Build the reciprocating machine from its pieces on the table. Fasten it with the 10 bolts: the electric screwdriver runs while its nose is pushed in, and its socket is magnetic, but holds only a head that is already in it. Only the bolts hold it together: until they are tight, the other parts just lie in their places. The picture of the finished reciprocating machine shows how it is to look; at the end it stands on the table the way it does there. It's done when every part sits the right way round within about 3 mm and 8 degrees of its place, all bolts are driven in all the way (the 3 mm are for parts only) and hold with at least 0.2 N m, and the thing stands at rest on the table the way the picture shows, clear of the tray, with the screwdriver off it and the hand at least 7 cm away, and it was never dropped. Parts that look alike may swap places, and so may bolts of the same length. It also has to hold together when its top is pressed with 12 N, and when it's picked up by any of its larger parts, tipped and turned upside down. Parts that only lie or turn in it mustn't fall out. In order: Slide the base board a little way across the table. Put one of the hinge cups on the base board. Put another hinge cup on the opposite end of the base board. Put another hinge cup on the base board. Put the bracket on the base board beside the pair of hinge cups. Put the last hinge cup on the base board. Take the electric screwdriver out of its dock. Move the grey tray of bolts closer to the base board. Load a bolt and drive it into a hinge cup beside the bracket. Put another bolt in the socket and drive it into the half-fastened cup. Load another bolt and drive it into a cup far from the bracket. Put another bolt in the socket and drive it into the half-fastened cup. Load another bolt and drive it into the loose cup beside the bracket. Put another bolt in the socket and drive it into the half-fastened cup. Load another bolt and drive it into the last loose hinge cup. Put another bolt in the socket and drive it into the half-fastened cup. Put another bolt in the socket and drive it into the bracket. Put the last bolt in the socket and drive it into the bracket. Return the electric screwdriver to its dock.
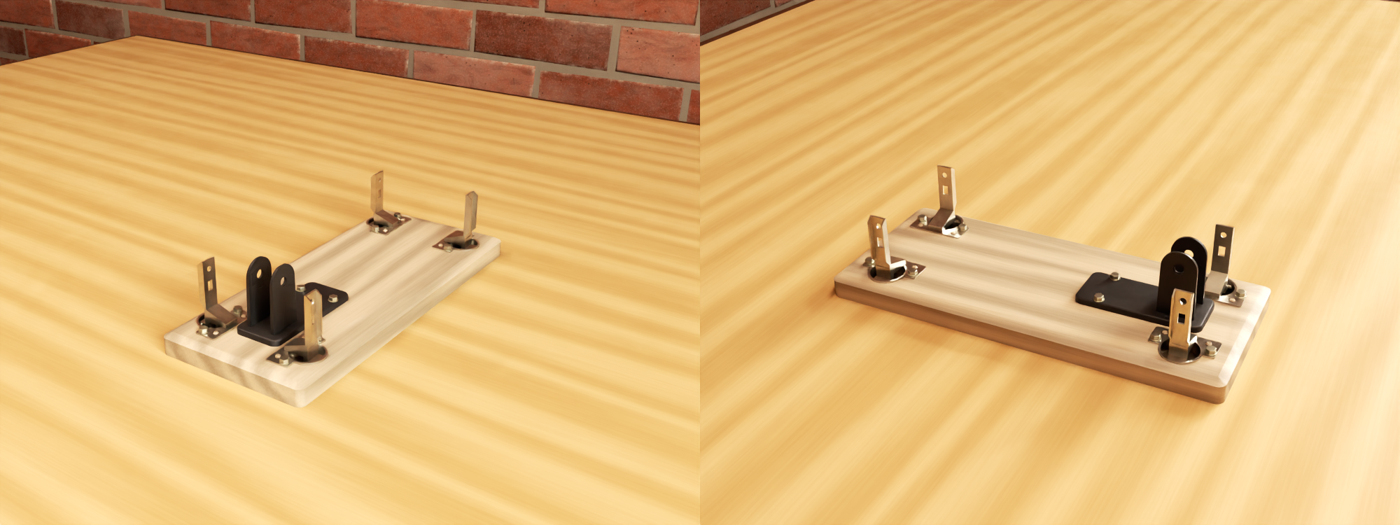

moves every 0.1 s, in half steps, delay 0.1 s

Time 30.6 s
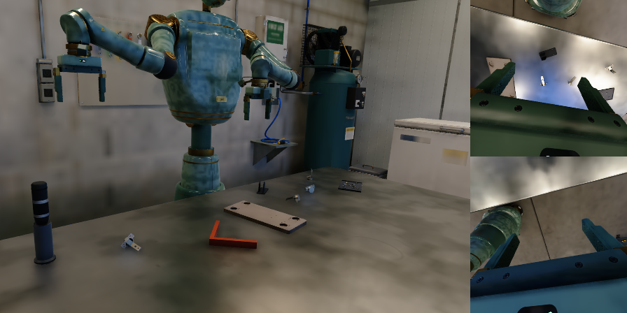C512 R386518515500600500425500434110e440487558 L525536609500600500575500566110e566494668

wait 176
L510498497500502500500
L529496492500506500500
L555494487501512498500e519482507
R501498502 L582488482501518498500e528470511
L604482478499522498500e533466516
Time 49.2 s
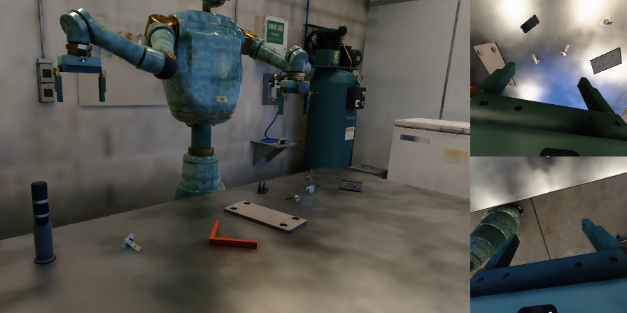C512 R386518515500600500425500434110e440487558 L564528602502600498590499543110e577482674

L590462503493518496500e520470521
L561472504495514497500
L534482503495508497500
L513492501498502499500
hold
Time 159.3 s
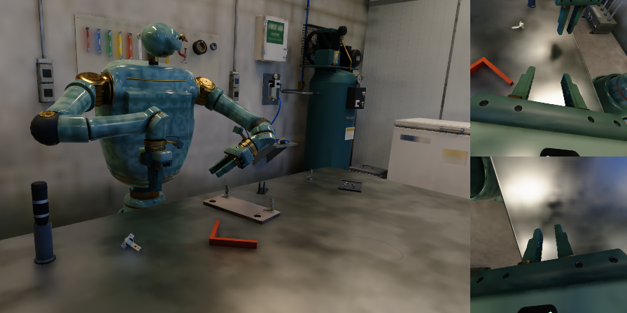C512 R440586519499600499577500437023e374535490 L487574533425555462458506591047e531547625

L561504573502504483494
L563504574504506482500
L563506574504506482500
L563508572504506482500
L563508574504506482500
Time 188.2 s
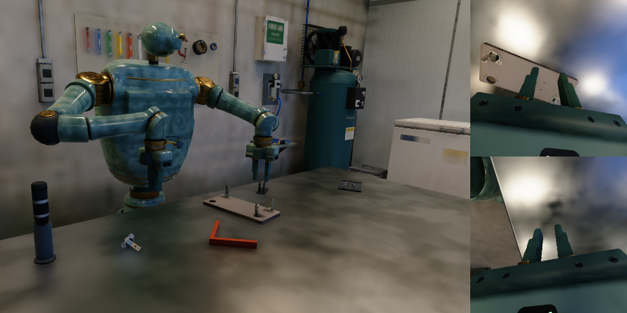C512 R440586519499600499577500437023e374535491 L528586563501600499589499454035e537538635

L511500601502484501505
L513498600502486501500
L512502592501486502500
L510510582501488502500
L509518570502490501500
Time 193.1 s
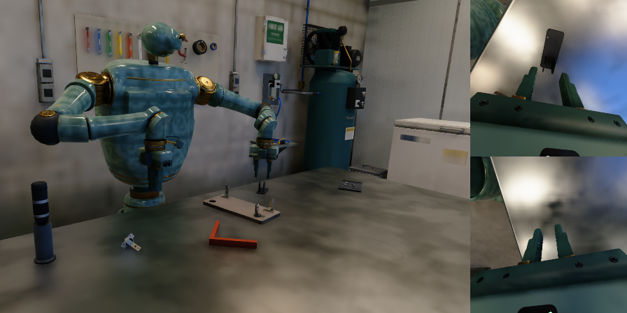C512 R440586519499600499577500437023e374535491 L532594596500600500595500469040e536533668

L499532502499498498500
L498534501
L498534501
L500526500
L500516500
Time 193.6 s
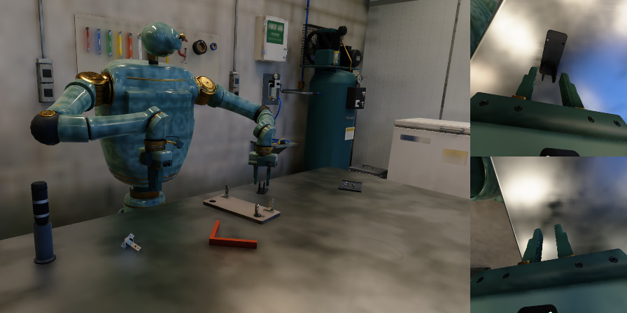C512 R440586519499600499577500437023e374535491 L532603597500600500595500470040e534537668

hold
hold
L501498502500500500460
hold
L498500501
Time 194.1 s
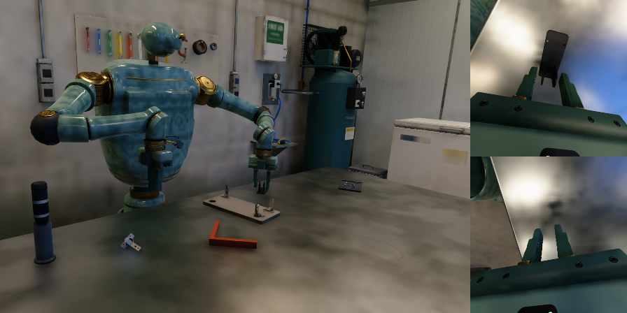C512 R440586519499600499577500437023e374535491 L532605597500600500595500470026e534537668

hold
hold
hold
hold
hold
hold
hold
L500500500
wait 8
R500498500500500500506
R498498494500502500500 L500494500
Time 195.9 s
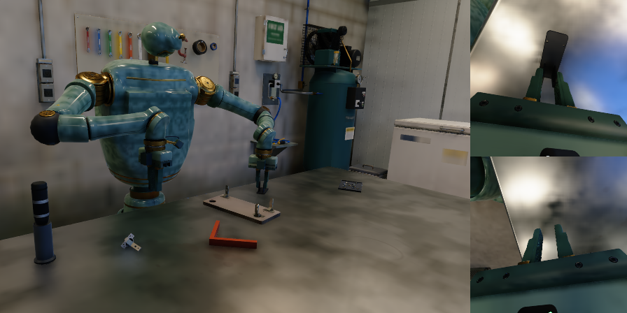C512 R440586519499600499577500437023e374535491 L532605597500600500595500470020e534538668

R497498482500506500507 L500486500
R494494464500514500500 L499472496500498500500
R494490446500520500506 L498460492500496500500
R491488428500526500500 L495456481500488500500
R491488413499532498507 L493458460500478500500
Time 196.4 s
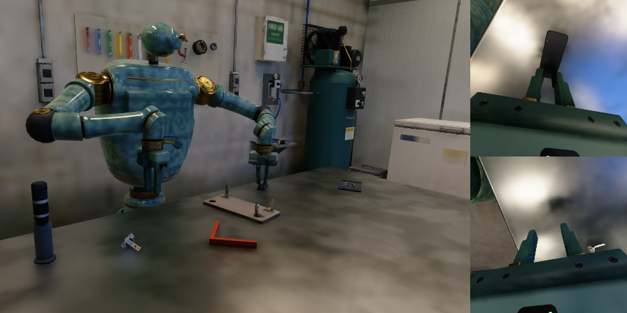C512 R439585511499600499571500429042e371533490 L532599596500600500596500472020e535535668

R489488406499536498500 L492466438500470500500
R489488404500536500506 L491474420500460500500
R491488405500534500500 L493478411500454500500
R491486405500534500500 L491478405500452500500
R491490413499532498500 L489480404498450501500
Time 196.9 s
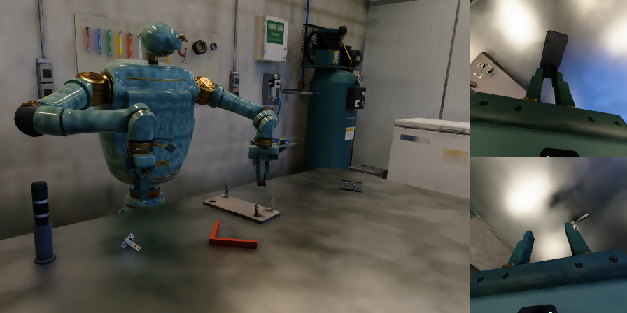C512 R437582483499600501542501409055e364528489 L530590575500600500600500508020e538536644

R492498423498530499500 L489482406498450499500e492500407
R493510442498524501500 L492484407499450498500
R493520460498516501500 L492486407498450501500
R496522476498508501500 L492486409498452501500
R498520492 L493484413498454499500
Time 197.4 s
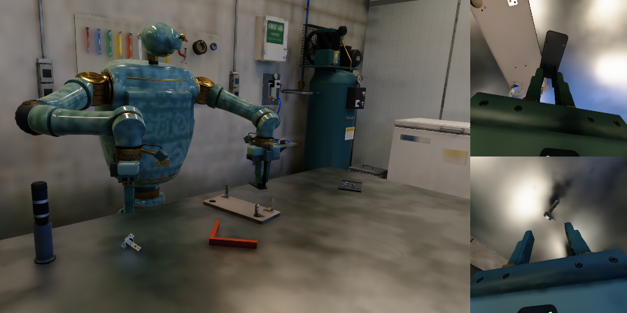C512 R435583467499600501521501402055e365528489 L528586551500600501587500549020e535535623

R500514500 L496492422498460499500
R501506504 L495506437498466499500
L495524460498478499500
L499540480498488499500
L500546492
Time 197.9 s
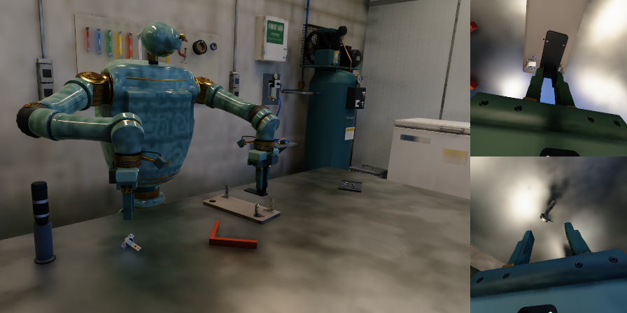C512 R434587466499600500520500402055e366530490 L526587532500600501566499575020e528533605

L499546498
L500536500
L501524502
L501510502
hold
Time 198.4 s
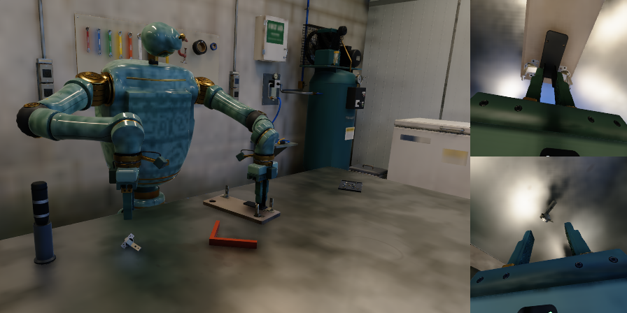C512 R434587466499600500520500402055e366530490 L526597531500600500564500577020e525538604

hold
L500500500
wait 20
L499500502
L501504502
L502506501
L502508499
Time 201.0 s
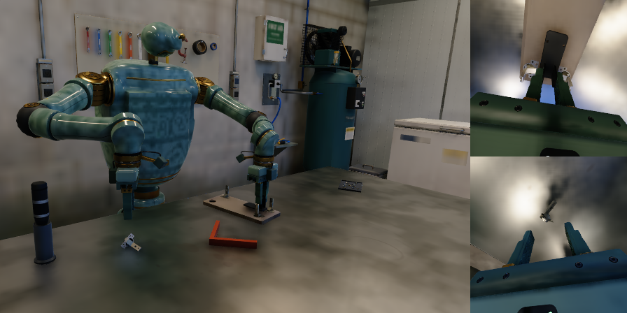C512 R434587466499600500520500402055e366530490 L527598531500600500564500577020e525539604

L500508500
L498506501
L498504501
L500504500
L500504500
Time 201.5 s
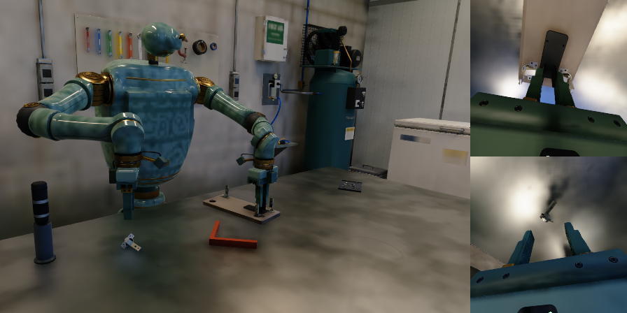C512 R434587466499600500520500402055e366530490 L527600531500600500564500577020e524540603

L500504500
hold
hold
hold
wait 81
R498500501500504500495 L500504500500498500515
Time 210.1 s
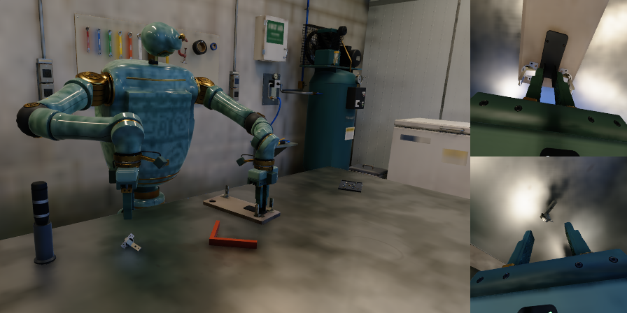C512 R434587466499600500520500402055e366530490 L527601531500600500564500577020e524540603

R498504501500512500500 L500504500500498500512
R499510502502524501494 L500500500
R497516505503540503500 L500488500
R494518508501556504494 L499474502
R492522510502568506500 L499458502
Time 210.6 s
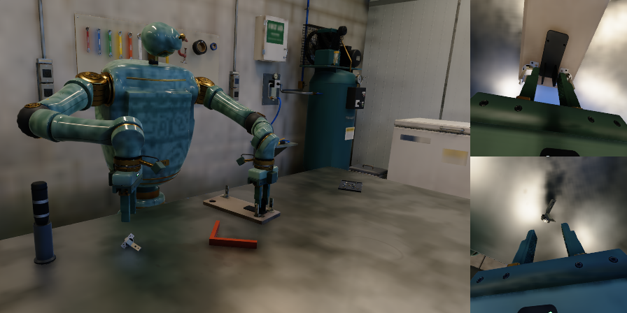C512 R434590467497600502490502401038e366530490 L527599531500600500564500577032e524539603

R492524510502570508500 L499448502
R494524510502564508500 L498446501
R494518508502554506500 L500452500
R495512505499538502500 L500464500
R497506503499522502500 L501478502
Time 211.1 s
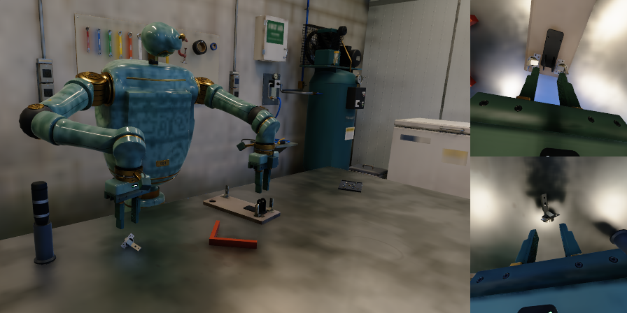C512 R432595469494600506441501419038e368530490 L527587531500600500564500577032e527533604

R499502502
hold
L498500501
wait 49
R498500501
R498506501
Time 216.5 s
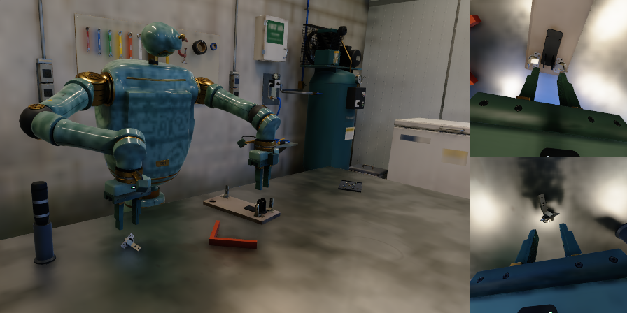C512 R432596469493600506437500423038e368530490 L527585531500600500564500577032e527532603

R498514501
R496524501
R497532503
R497536503
R497536503
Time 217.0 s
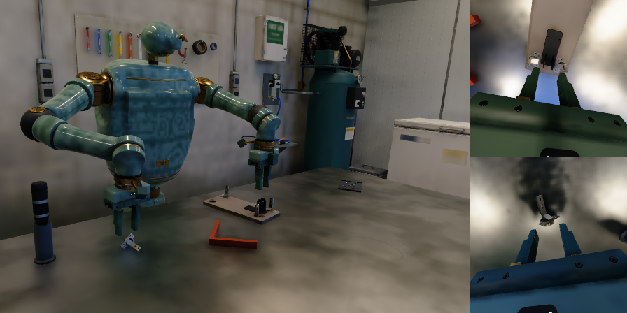C512 R431601469493600506437500423038e368533490 L527585531500600500564500577032e527532603

R499530502
R501522502
R498514501
R498508501
hold
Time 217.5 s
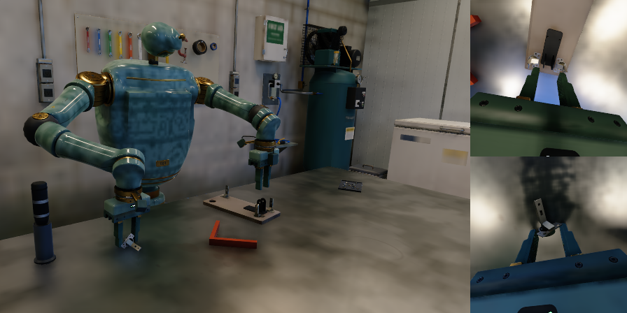C512 R431609470493600506437500423038e369537491 L527585531500600500564500577032e527532603

hold
R501498502500500500462
hold
hold
hold
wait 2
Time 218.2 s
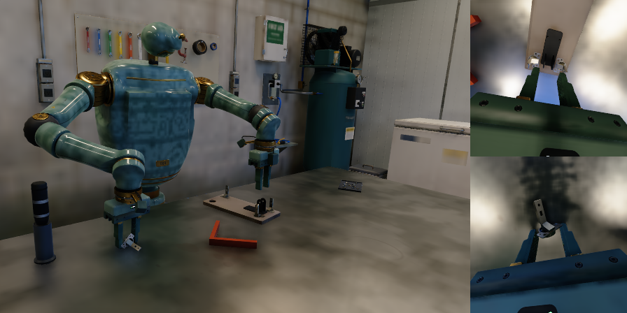C512 R431609470493600506437500423031e369537492 L527585531500600500564500577032e527532603

hold
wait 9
R500492500 L496498501498508501500
R500484500 L491496498499518502500
R501470504501498498500 L482490496495534505500
R502458506501496498500 L474486495494550508500
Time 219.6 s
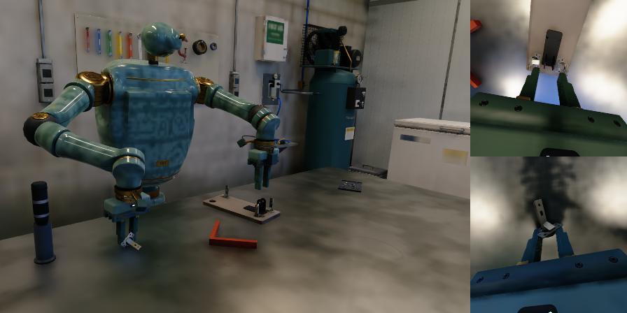C512 R431608470493600506437500423024e369536491 L526585531499600500568501573032e527532604

R508446514504488493500 L469482494490564509500
R519440526511478487500 L462476491486576510503
R530440542515466479500 L461474492484582510500
R538444558517454473500 L461476494484584509497e491518498
R542444565517448464500 L463476493481582507500
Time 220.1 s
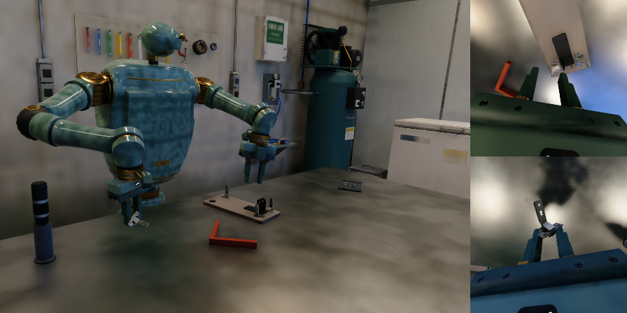C512 R435594476502599512451512413024e365531490 L517579529488599493598513517035e527534605

R545442567516446460500 L460476490477582508500
R545442569513446457500 L460476488475582507500
R545444567513446455500 L460476490474580505500
R543446567510448452500 L460474490469580502500
R543446569505452451500 L461476492468578503500e484524494
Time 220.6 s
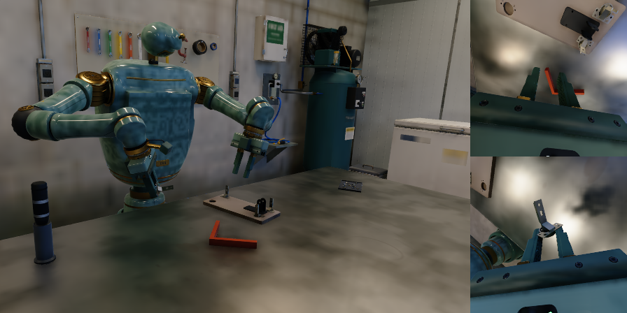C512 R448578494527591533508532406024e362532491 L506573526474595487579514440032e524539603

R540448564502458452500 L461476494465578501500
R535452553501464456500 L462476491463578500500
R525464539501472467500 L462476491462576498500
R517478526501482479500 L459474493460574498500
R510488516501492487500 L458474491458572497500e472526489
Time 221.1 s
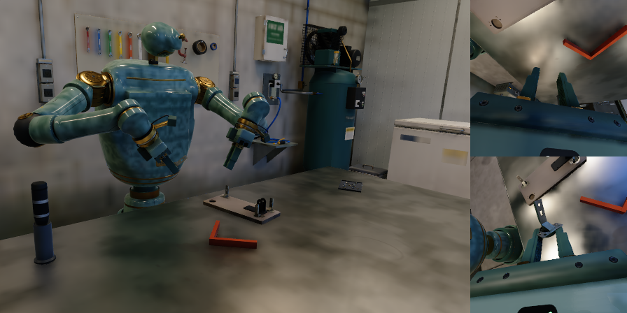C512 R458565509546575548553521418024e362537493 L496566524460590480516485402032e520544602

L460474490455572495500
L461474492453570494500
L463474493451568495500
L463474493448568493500e465526485
L461474492446566492503
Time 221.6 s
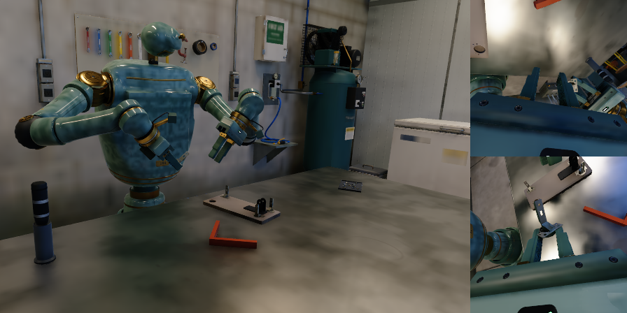C512 R459564511548572550557518420024e362539493 L485559521448581474454447429032e512550598

L460474490445564490500
L460472490444564490496
L463476493445556490500e456518483
L467482494452548492500
L476486496465536493500
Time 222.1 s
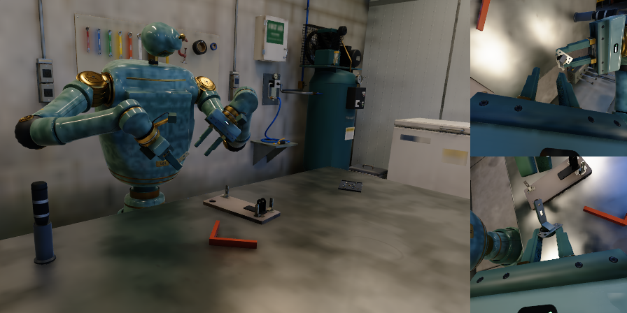C512 R459564511548572550557518420024e362539493 L475552519437571469425434501031e501556594

L485488498476522496500
L494492500487512497500
hold
hold
hold
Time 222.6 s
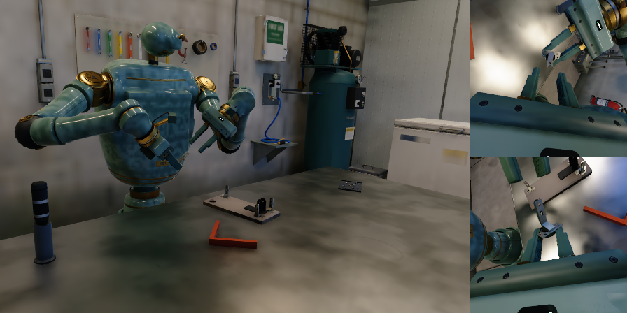C512 R459564511548572550557518420024e362539493 L471550518433567468426440529031e497557592

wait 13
L498500501
L495500497
L490502494
L486508493502500501500
L481516491e496500499
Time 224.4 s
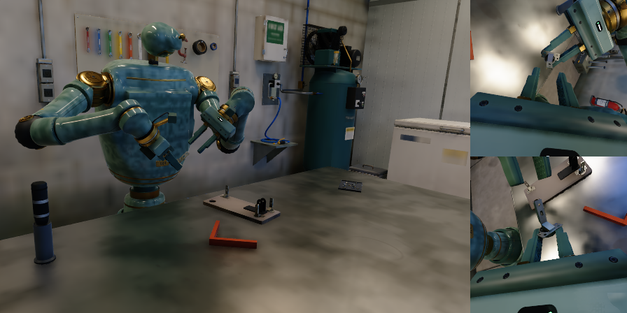C512 R459564511548572550557518420024e362539493 L470551517433567468426440528031e496557591

L478520489502500499500
L479522491
L477520492
L481514493
L488508495
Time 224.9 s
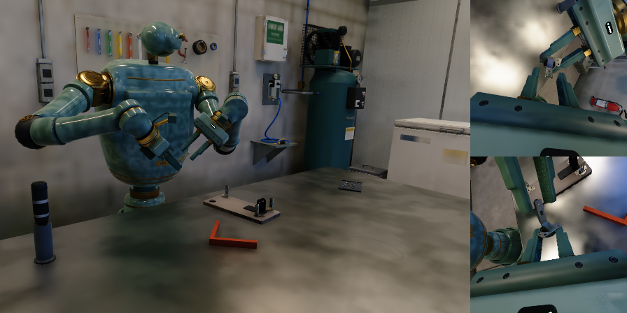C512 R459564511548572550557518420024e362538493 L465556514433568469426439528031e492559591

L493506498
hold
hold
L501498502500500500470
hold
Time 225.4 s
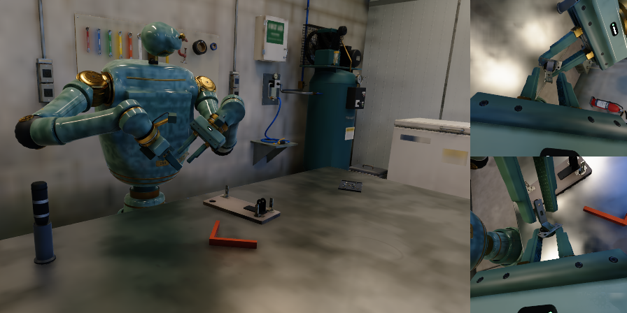C512 R459564511548572550557518420024e362538493 L463557513433568469426439528031e491560590

hold
hold
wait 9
R498498501500498500520
hold
hold
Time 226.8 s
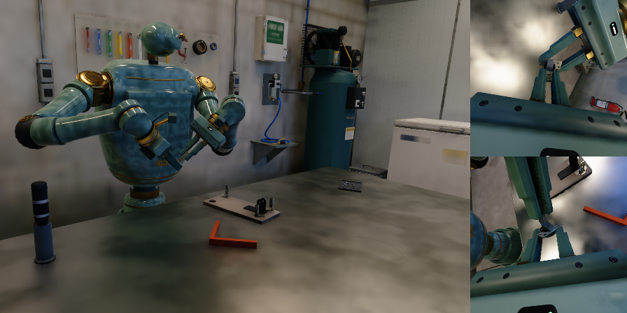C512 R459564511548572550557518420038e362538493 L463557513433568469426439528011e491559591

R501500502
hold
R498498501
R495492497
R492484492
R486478487
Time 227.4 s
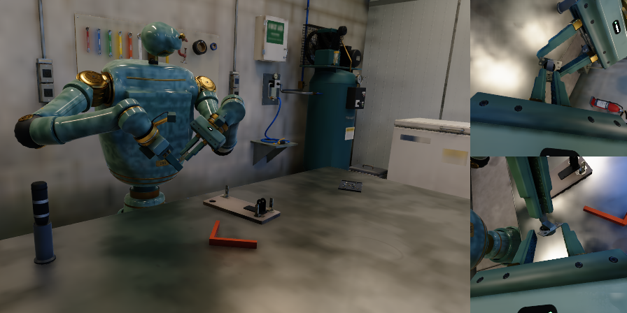C512 R458563510548572551558518420044e362538493 L463557513433568469426439528011e491559591

R483474482 L501502504504496501500
R483472482 L503506510511490501500
R486478485 L507510517521480501500
R491486490 L511516526533468499500
R497490495 L515520533543456499500
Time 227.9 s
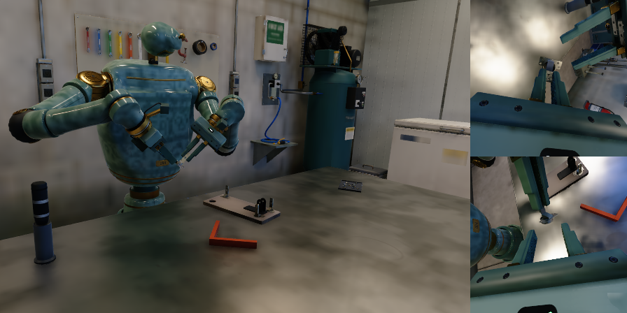C512 R454557506548572551558518420044e359534492 L464559516436571470424436511011e493560592

L519524538549448499500e544496523
L519526540552442501500
L519526540551438499500
R499500502 L520526542549436497500
L519524540546434496500e545478521
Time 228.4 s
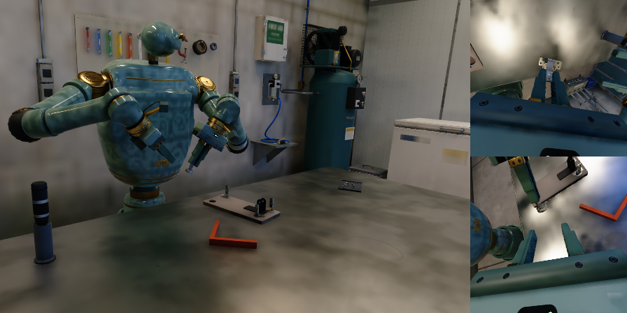C512 R454556505548572551558518420044e359533492 L469567527453585476436448443011e505559599

L519524540544432494500
L521524540539432492500
L524526541537430490500e538474519
L522526542533428491500
L521524540530426490500
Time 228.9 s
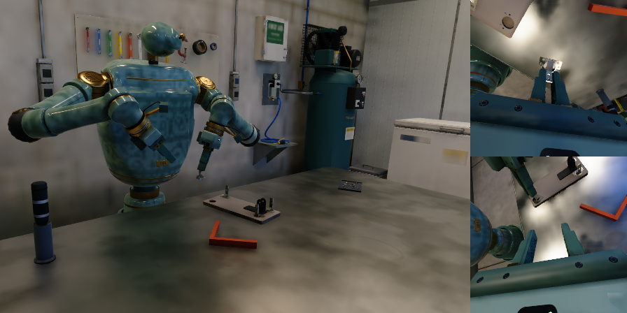C512 R454556505548572551558518420044e358534492 L475574538472595485488481403011e517552605

L523522539527424486500
L524524541525424485500e528468511
L522526542521426484500
L518528537517432485500
L515530531513442486500
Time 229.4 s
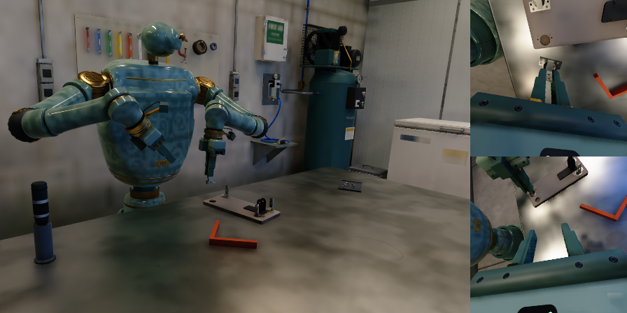C512 R454556505548572551558518420044e358534492 L481581549493600495555499416011e525543609

L511536524510456489500
L506542515505472495500e494520510
L502544508501486498500
L499540504
L499532502
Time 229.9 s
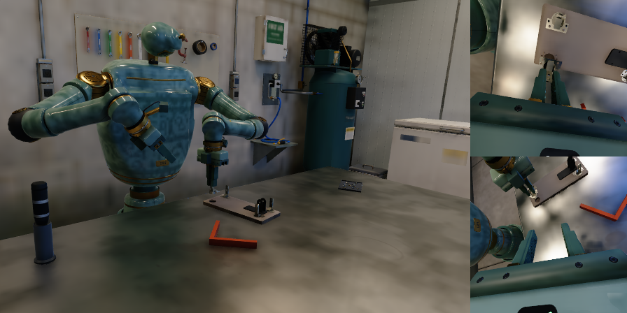C512 R454556505548572551558518420044e358534492 L483594553501600500577499436011e525546611

L500520500
L500510500
L500504500
L500500500
hold
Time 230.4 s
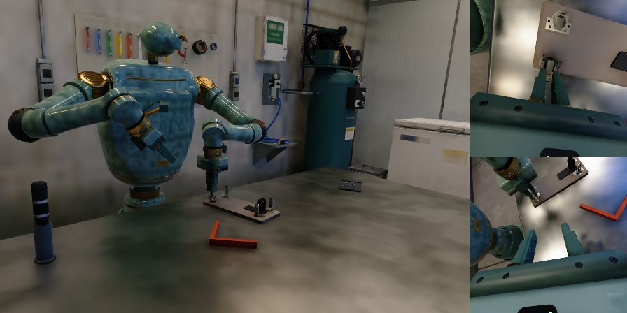C512 R454556505548572551558518420044e358534492 L483597553501600500577499436011e524548612

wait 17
L501502502
L501506502
L499508502
L499508504
L499508502
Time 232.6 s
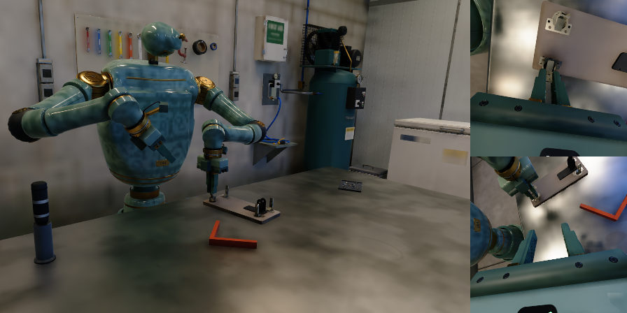C512 R454556505548572551558518420044e358534492 L483598554501600500577499436011e524549613

L501506502
L500506500
L501506502
L501508502
L501510502
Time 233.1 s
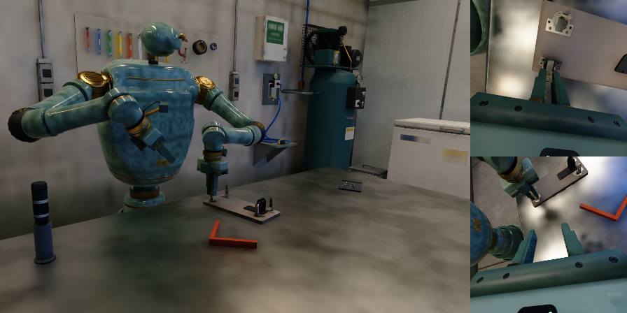C512 R454556505548572551558518420044e358534492 L483600554500600499577499436011e524550614

L501508502
L499506502
hold
L500500500
L501500502
hold
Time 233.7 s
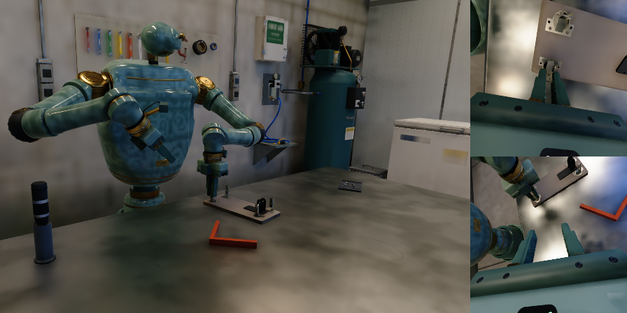C512 R454556505548572551558518420044e358534492 L483601554500600500577499436011e523551614

hold
hold
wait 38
R496498499500500500505 L501500502502500499514
R488498493499502504500 L501500502502500499512
R476498482496506509500 L500496500
